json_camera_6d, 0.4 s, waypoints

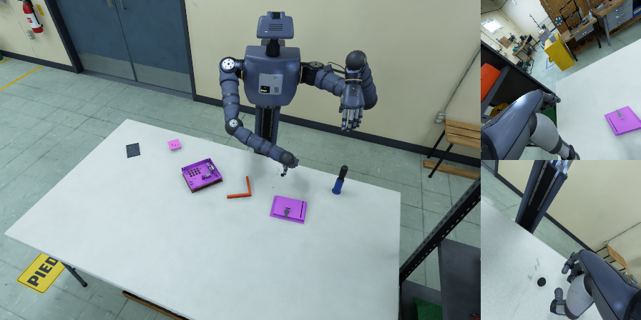R 259 55 1663, 2 69 72, 40 -67 63, 17, tips 17 24 107, 17 69 108, 6 44 74, -10 40 66, -21 39 60. L 404 -161 1174, 0 70 72, 10 -71 70, 96, tips 15 12 123, 21 -106 124, 4 -106 125, -13 -107 122, -28 -104 102. Base. Camera 2042, 0 -70 -71
{"right": {"position": [0.259, 0.055, 1.663], "rotation": [-0.915, -0.276, 0.294, 0.402, -0.666, 0.628], "gripper": 0.017, "thumb": [0.017, 0.024, 0.107], "index": [0.017, 0.069, 0.108], "middle": [0.006, 0.044, 0.074], "ring": [-0.010, 0.040, 0.066], "little": [-0.021, 0.039, 0.060]}, "left": {"position": [0.404, -0.161, 1.174], "rotation": [-0.995, -0.069, 0.066, 0.096, -0.712, 0.696], "gripper": 0.096, "thumb": [0.015, 0.012, 0.123], "index": [0.021, -0.106, 0.124], "middle": [0.004, -0.106, 0.125], "ring": [-0.013, -0.107, 0.122], "little": [-0.028, -0.104, 0.102]}, "base": [0.000, 0.000, 0.000]}

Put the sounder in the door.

{"right": {"position": [0.263, 0.066, 1.676], "rotation": [-0.942, -0.237, 0.239, 0.336, -0.667, 0.665], "gripper": 0.017, "thumb": [0.017, 0.024, 0.107], "index": [0.017, 0.069, 0.108], "middle": [0.006, 0.044, 0.075], "ring": [-0.010, 0.040, 0.066], "little": [-0.021, 0.039, 0.060]}, "left": {"position": [0.404, -0.161, 1.174], "rotation": [-0.995, -0.070, 0.066, 0.096, -0.712, 0.696], "gripper": 0.096, "thumb": [0.015, 0.012, 0.123], "index": [0.021, -0.106, 0.124], "middle": [0.004, -0.106, 0.125], "ring": [-0.013, -0.107, 0.122], "little": [-0.028, -0.104, 0.102]}, "base": [0.000, 0.000, 0.000]}
